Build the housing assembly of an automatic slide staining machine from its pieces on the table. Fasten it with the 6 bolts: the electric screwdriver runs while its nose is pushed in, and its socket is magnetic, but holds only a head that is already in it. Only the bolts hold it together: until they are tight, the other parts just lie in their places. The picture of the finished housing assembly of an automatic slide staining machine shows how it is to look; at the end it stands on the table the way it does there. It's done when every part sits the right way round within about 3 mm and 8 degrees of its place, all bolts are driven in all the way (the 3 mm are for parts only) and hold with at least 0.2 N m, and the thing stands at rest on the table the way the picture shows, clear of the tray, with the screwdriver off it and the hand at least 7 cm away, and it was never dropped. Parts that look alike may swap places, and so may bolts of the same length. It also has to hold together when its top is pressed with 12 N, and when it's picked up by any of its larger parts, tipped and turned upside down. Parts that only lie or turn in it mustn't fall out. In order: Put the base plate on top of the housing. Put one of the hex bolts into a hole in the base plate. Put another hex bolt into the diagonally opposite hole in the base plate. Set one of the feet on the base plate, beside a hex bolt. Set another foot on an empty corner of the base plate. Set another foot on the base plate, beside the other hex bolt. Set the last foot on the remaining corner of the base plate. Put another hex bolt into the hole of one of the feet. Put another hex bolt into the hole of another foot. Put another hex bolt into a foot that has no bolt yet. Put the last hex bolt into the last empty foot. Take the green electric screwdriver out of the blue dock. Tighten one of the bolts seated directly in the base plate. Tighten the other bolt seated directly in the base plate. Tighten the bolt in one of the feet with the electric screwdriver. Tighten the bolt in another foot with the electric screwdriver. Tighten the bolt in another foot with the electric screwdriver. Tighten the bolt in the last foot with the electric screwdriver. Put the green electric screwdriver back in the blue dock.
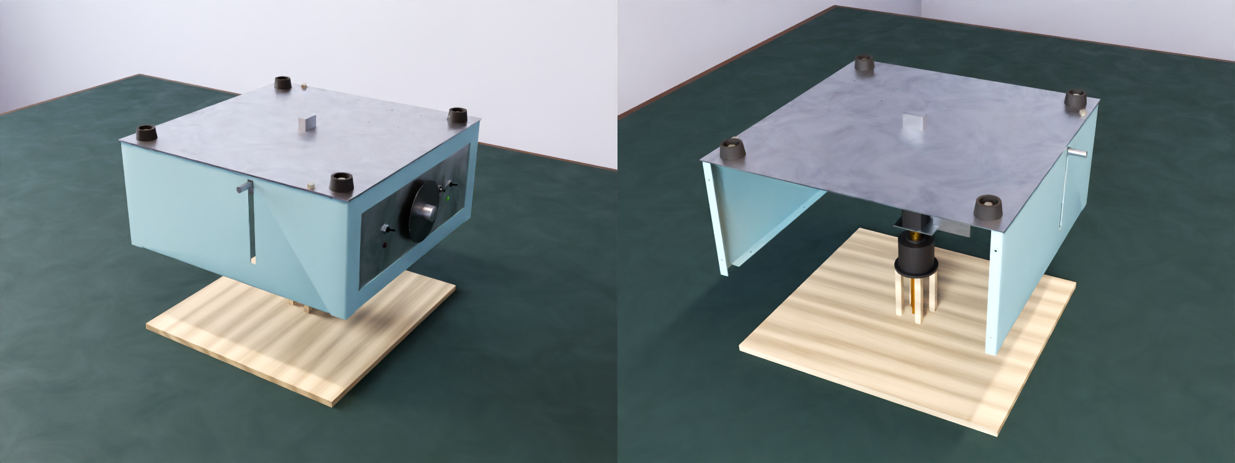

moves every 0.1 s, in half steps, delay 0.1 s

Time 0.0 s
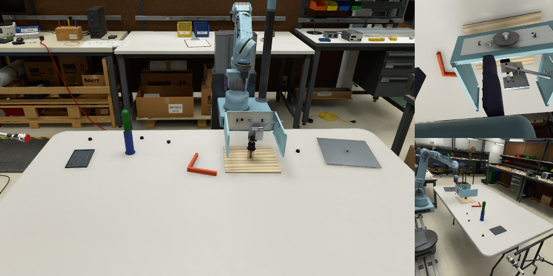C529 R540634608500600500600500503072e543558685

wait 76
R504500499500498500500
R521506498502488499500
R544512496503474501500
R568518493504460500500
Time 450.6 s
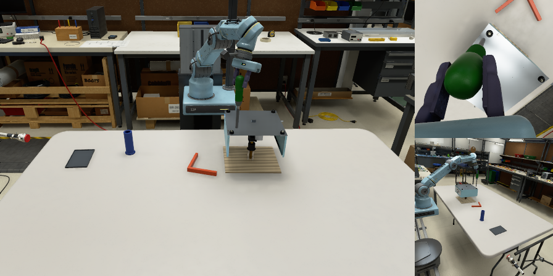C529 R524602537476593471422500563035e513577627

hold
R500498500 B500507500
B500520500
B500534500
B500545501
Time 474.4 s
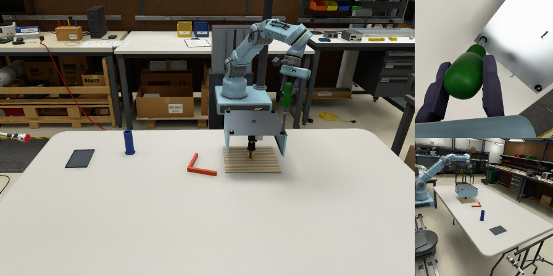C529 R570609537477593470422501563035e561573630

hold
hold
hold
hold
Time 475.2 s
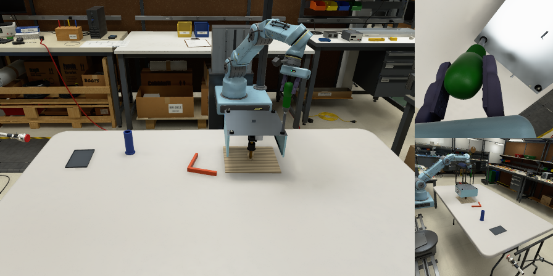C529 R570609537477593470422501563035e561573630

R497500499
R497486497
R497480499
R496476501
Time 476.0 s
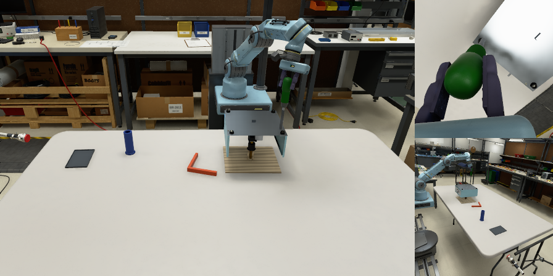C529 R566603537475593472424499565035e560575629

R414494505497518499500
R408498505500520500500
R406498506500520500500
R405500504500520500500
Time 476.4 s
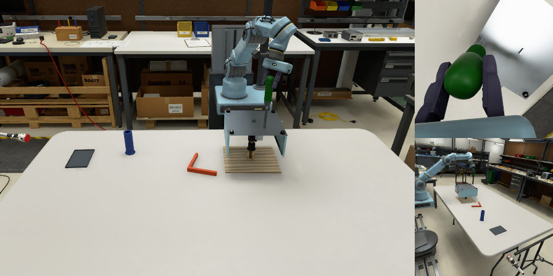C529 R547602538471593475434500575035e551571630

R407498503500520500500
R415496500498518501500
R432498500498514501500
R449496502500510500500
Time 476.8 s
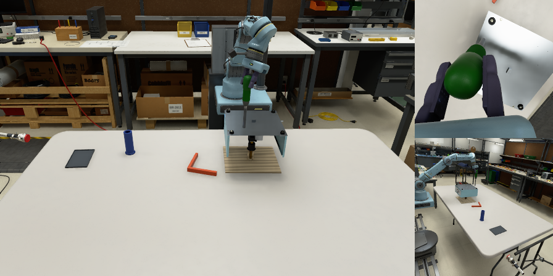C529 R527602538468592479445500584035e543572629

R471496502500506500500
hold
hold
hold
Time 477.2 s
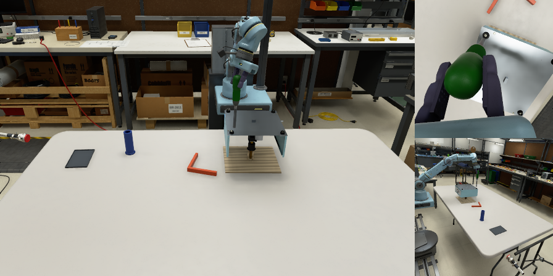C529 R522602539467593480448500586035e541572628

hold
R500498500
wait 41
R496502501
R490504502
R488506502
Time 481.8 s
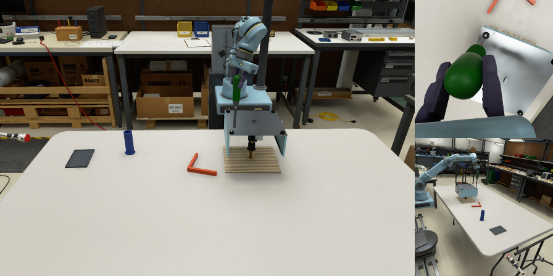C529 R521603539467593481448500586035e541572628

R488506502
R491508504
R494506502
R498506501
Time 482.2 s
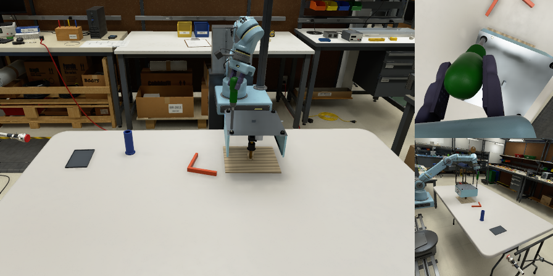C529 R519605539467592480448500586035e540571629

R498506501
R498504501
R501504502
hold
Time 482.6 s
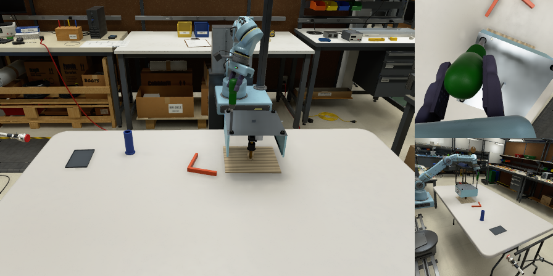C529 R519606539467592480448500586035e539570630

R503504501
R502504499
hold
R502506499
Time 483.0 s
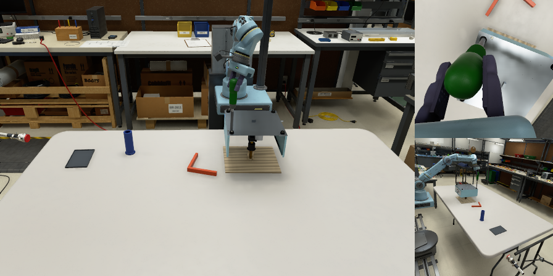C529 R519606540468592480448501586035e540570630

R500506500
hold
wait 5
R500506500
R502510499
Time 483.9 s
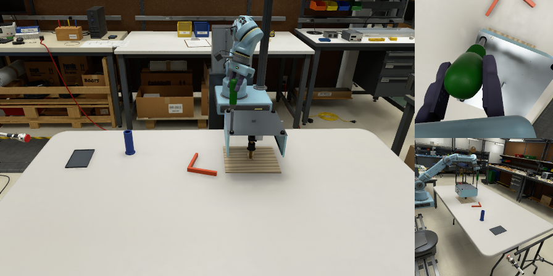C529 R519606540468592480448501586035e540570630

R502512499
hold
hold
R499510496
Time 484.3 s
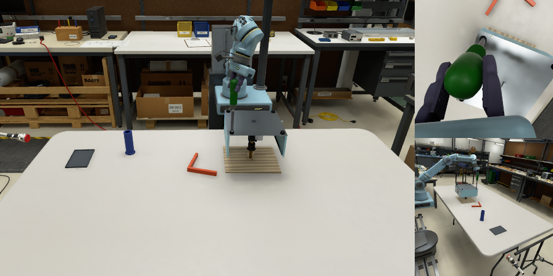C529 R519607540468592479448501586035e540570631

hold
R502506499
hold
R501508502
